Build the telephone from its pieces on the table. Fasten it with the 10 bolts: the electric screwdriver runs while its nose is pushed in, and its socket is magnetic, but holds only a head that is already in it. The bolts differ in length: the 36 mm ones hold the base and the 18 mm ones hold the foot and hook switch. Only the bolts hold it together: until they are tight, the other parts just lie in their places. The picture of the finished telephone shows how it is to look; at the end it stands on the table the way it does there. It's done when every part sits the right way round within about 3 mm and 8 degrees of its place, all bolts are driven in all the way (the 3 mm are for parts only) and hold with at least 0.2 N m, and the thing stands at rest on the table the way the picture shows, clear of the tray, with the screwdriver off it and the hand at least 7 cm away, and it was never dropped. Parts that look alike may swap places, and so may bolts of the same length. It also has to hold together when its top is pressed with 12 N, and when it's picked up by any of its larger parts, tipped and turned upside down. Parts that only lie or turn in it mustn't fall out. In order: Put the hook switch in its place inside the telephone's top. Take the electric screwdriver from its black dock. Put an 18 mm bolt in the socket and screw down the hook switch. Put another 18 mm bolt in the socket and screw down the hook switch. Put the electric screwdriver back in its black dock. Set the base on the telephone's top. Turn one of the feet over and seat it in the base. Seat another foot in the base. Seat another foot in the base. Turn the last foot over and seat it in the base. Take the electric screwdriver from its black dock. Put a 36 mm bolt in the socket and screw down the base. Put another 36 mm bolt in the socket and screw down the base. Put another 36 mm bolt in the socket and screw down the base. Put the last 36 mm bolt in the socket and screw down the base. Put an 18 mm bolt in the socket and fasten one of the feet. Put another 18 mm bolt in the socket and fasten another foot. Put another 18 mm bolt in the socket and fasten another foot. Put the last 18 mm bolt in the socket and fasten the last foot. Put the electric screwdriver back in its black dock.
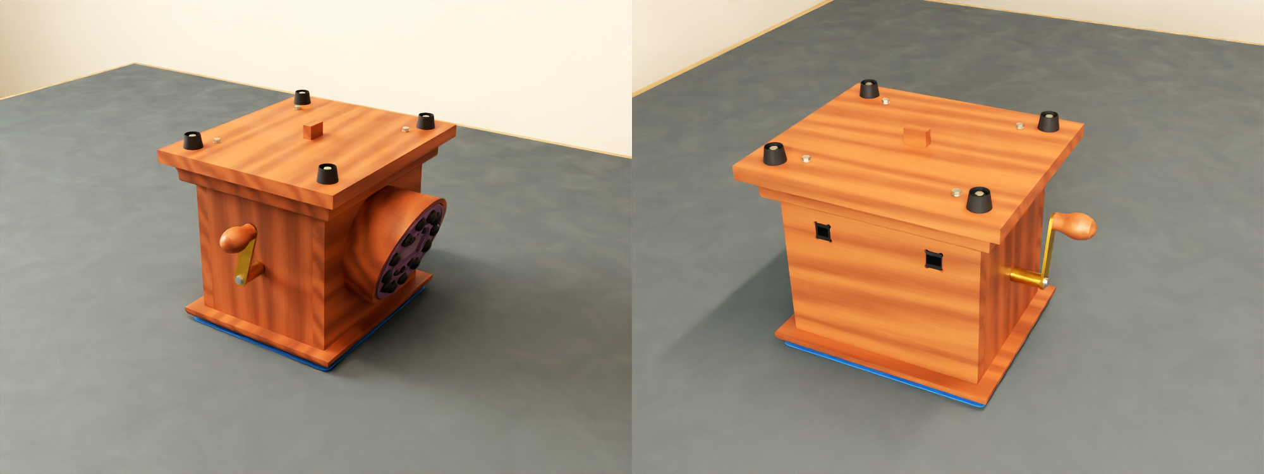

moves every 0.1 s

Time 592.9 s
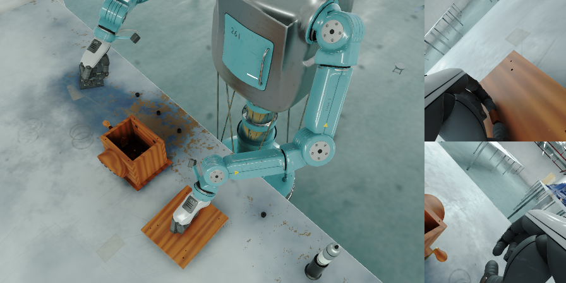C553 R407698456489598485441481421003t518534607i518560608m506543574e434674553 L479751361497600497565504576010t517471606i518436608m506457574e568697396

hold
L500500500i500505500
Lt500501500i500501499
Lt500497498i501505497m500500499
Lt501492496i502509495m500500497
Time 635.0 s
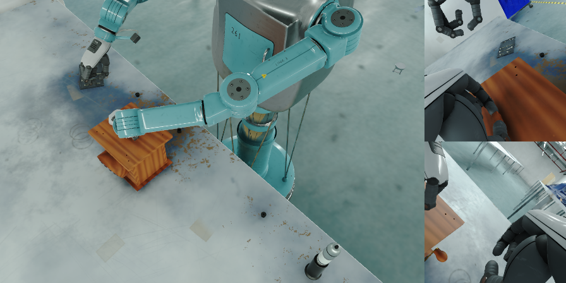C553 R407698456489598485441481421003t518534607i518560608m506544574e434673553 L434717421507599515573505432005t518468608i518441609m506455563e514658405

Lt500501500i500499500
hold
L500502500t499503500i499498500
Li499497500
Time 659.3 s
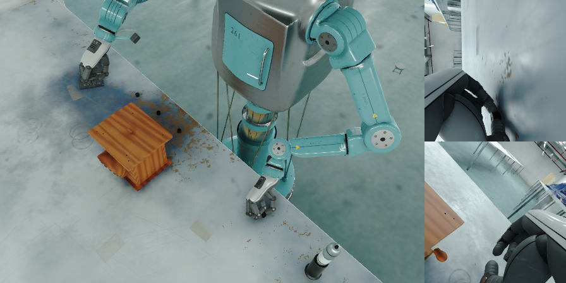C553 R407698456489598485441481421003t518534607i518560608m506544574e434673553 L540758370529575440588504547004t517466605i519440607m506455562e614692405

L501499500t501497499
L501497500502500501500
L501495500504500502500t500496499i500504499
L500495500507500504500
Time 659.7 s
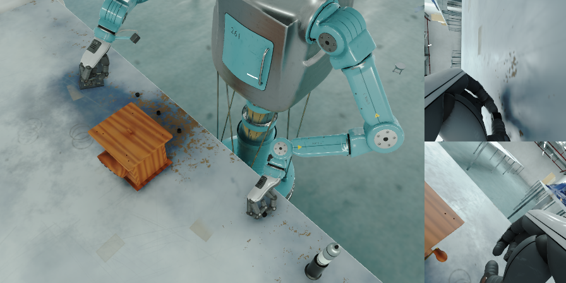C553 R407698456489598485441481421003t518534607i518560608m506544574e434673553 L540756370527578443588503547003t517466606i518441607m506455562e615691404

L500497499511501506500
L500499499514501507500i501505498
L501500499516501508500i501504498
L500500499517501509500t501497499
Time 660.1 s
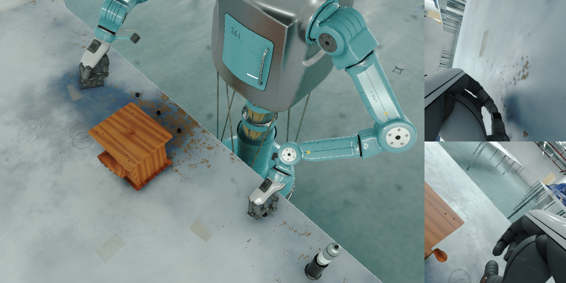C553 R407698456489598485441481421003t518534607i518560608m506543574e434673553 L540757371517590460588504546003t517466606i518441608m506455562e619685399

L500500499517501509500m500500501
L501500499517500509500i500503498m500500502
L501500499518500509500t500498499i500503499m500501502
L501500499518501509500m500501502
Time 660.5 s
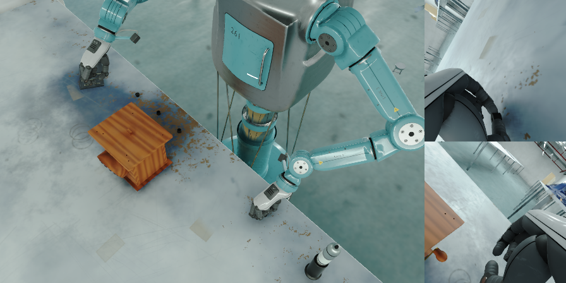C553 R407698456489598485441481421003t518534607i518560608m506544574e434673553 L539757371504599484588504547003t518466606i518441607m506455564e622676394

L500501499517501509500m500501502
L500501500517501509500
L500500500517501509500i501502499
L501500500517501508500t500498500m500500501
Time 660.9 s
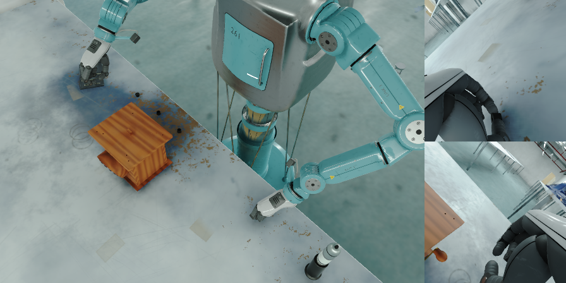C553 R407698456489598485441481421003t518534607i518560608m506544574e434673553 L539757372491599508588504547003t517466606i518441608m506456566e623669389

L500501500517501508500t500499500m500500502
L498501501515501508500
L498500500511500506500m500500502
L501500498508499504500i500502499
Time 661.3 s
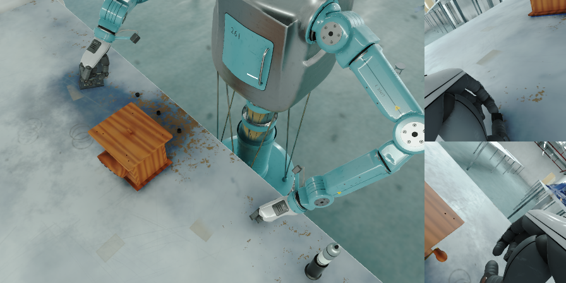C553 R407698456489598485441481421003t518534607i518560608m506544574e434673553 L538757373481595526588505547003t517467606i519441608m506456568e617661381

L502501499507499503500
L502501500507500503500t500498499
L501501500509501504500
L501501500513501506500
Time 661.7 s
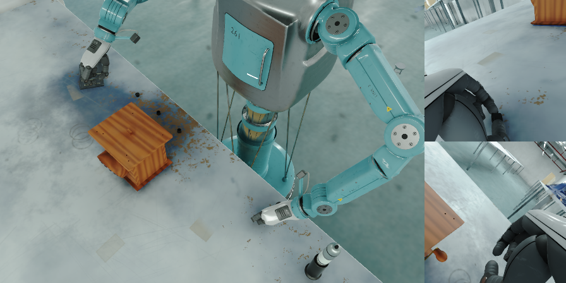C553 R407698456489598485441481421003t518534607i518560608m506544574e434673553 L538757372475590537588505548003t517467606i519441608m506456569e610657375

L501501500516501507500t500497499i500503498
L501501500517501508500m500500499
L501501500514501507500
L501500501510500504500
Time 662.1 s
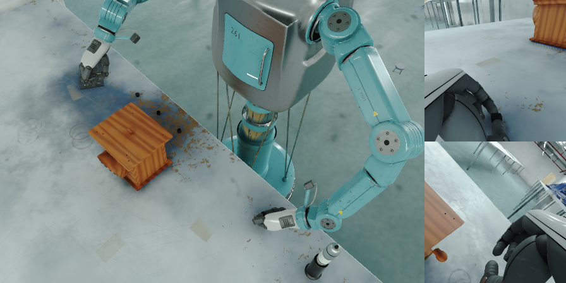C553 R407698456489598485441481421003t518534607i518560608m506544574e434673553 L538757373467577555588505547003t517467606i518441607m506456568e602659372

L500500501505500502500m500500499
L500500501m500500498
hold
hold
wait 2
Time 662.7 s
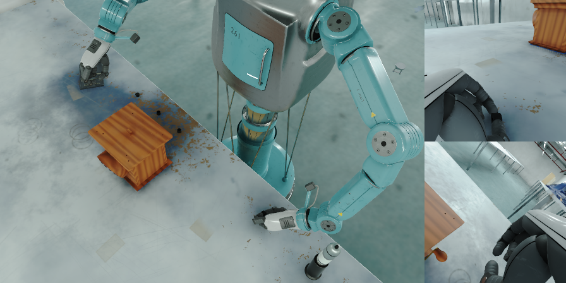C553 R407698456489598485441481421003t518534607i518560608m506544574e434673553 L538757374466575557588504548003t517467606i518441607m506456566e601660372

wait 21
L500501499
L500502499
L500503500
L500504500
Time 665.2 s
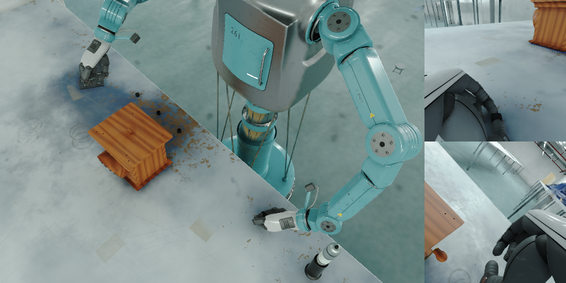C553 R407698456489598485441481421003t518534607i518560608m506544574e434673553 L538758373466575557588504548003t517467606i518441607m506456566e601660373

L500504500
hold
L500503499t500498500i500501500
Lt499500500i500499500
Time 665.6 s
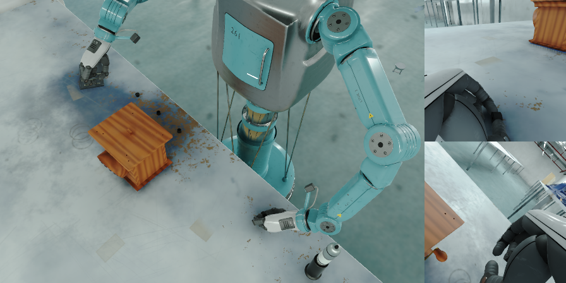C553 R407698456489598485441481421003t518534607i518560608m506544574e434673553 L538758373465575557588504547004t518467606i518441607m506456566e600661373

Lt500501500
Lt500502500i500498500
Lt499503500i499498500
Lt499503500i500497500
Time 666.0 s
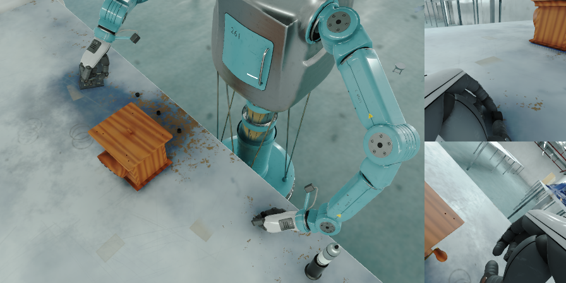C553 R407698456489598485441481421003t518534607i518560608m506544574e434673553 L538758373466575557588504548007t518469606i518438607m506456566e600661373

Lt499503501i500498500
Lt498503501i500499500
Lt498507502i499496500m500500503
Lm500500505
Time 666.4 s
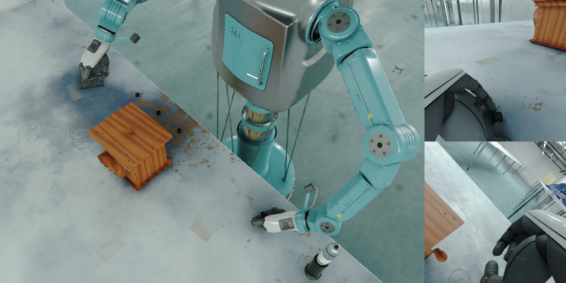C553 R407698456489598485441481421003t518534607i518560608m506544574e434673553 L538758373466575557588504548009t518470606i518436607m506456566e600661373

Lt498507501m500500506
Lt498507501i500498501m500500505
hold
Lm500500502
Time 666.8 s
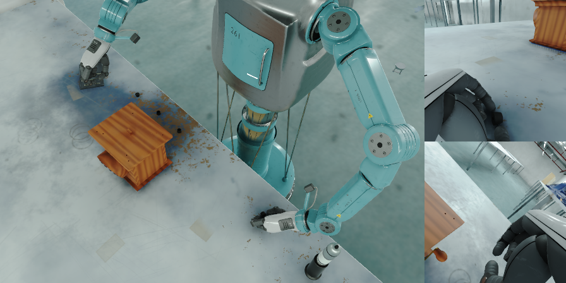C553 R407698456489598485441481421003t518534607i518560608m506544574e434673553 L538758373466575557588504548017t518476606i517432608m506456573e600661373

L502501501499501499500
L501500501497501498500t498502501
L501500501493500496500
L500500501489499495500t498501501
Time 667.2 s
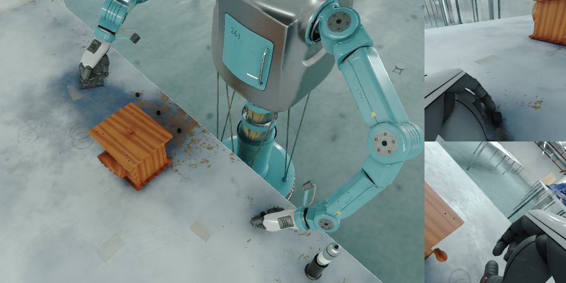C553 R407698456489598485441481421003t518534607i518560608m506544574e434673553 L538758373469580552588503547018t517477606i517432608m506457574e601660372

L500500501486499493500t498500501
L500500500484499492500
L500500500486499493500t498499500
L501500500490500495500
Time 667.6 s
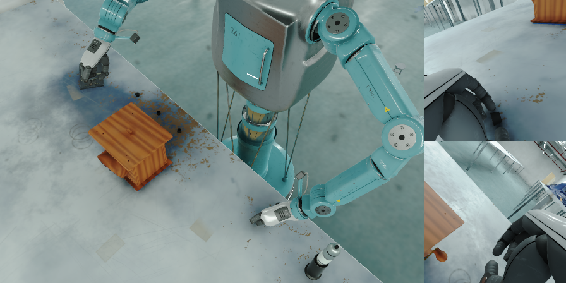C553 R407698456489598485441481421003t518534607i518560608m506544574e434673553 L538758373478591535588503548017t517477607i517432608m506456574e609657375

L500501500493500497500t498498500
L498501502494500498500
L499501502494500497500
L499501502494501497500t500499500
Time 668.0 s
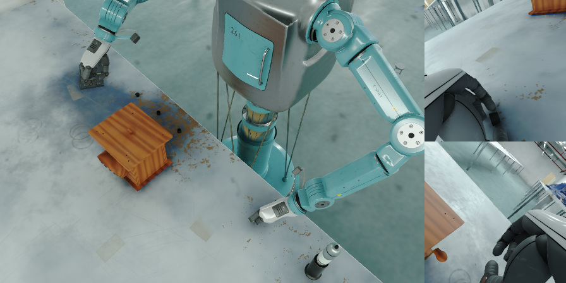C553 R407698456489598485441481421003t518534607i518560608m506543574e434673553 L538759373483595526588503547016t515475606i517432608m506456574e615661379

L499501501493501497500t501499500
L500500499492500497500
L501500498492499496500t502500501
L501500499490499495500e512517519
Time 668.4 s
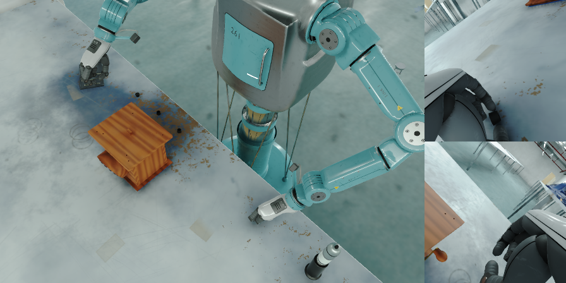C553 R407698456489598485441481421003t518534607i518560608m506544574e434673553 L539759372489598516589503546015t516475607i517432608m506456574e620667386

L500500500487499494500t501500500
L500500500484499493500
L499500500483499492500
L499500500483499492500
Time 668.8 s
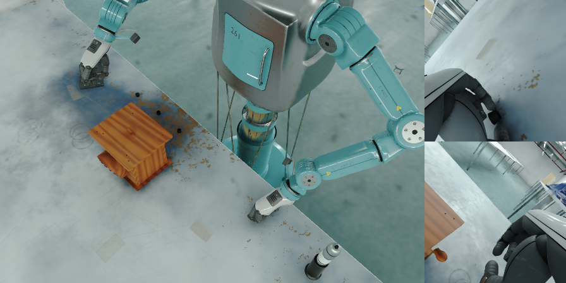C553 R407698456489598485441481421003t518534607i518560608m506544574e434673553 L539759372500600494588503547015t517474606i517432608m506456574e624675395

L499500500483499492500
L500500500483499491500
L500500501483499491500
L499500501484499491500
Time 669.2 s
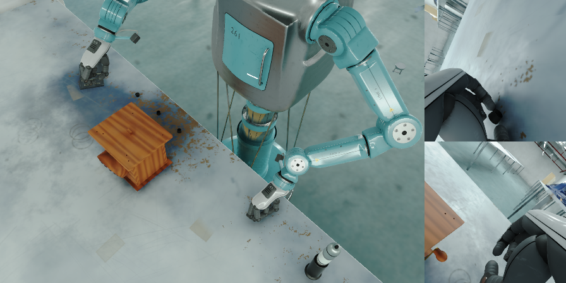C553 R407698456489598485441481421003t518534607i518560608m506544574e434673553 L539758371511596473588503547015t517474606i518432608m506456574e623684402

L499500501484500491500i499499500
L499500501483500492500
L499500502483500492500
L499501502484499492500
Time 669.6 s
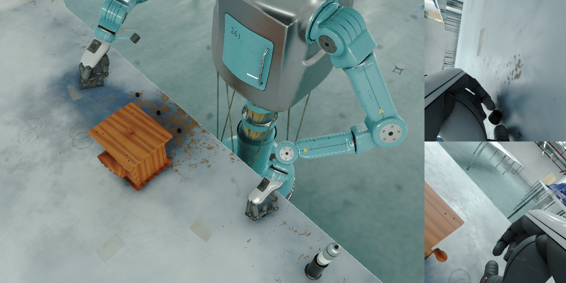C553 R407698456489598485441481421003t518534607i518560608m506544574e434673553 L540758371524583450588503547015t517474606i517432608m506456574e619692409

L499501501485499492500
L500500500487499493500
L500500500490500495500
L499500500493500497500
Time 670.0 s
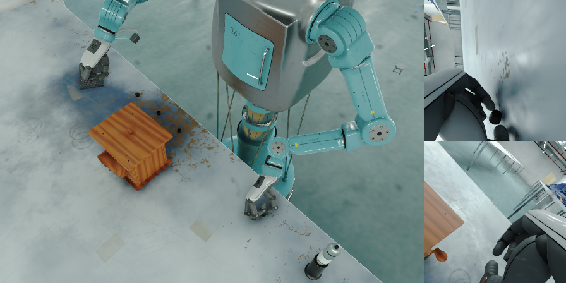C553 R407698456489598485441481421003t518534607i518560608m506544574e434673553 L540757370531571437588503547016t517474606i517431608m506456574e615697415

hold
L500500500499500499500
hold
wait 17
L500501500500501500500
